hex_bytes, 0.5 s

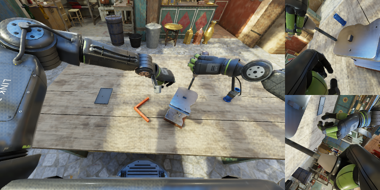R 249 287 437, -8 34 94, -99 7 -11, 0, tips 14 40 123, 21 47 124, 5 46 122, -12 47 122, -27 46 108. L 119 398 392, 6 97 25, -95 13 -28, 5, tips 18 -33 107, 18 -61 108, 7 -44 74, -10 -40 66, -21 -39 59. Base. Head 0 50. Camera 578, 0 77 64, 100 0 0

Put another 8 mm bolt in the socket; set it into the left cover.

8267C57B4800800800FFF80980C8068008008007FB7F37FA800800800800800800800800800800800800F3E800800800800800800800800800800800800800800800800800800800800
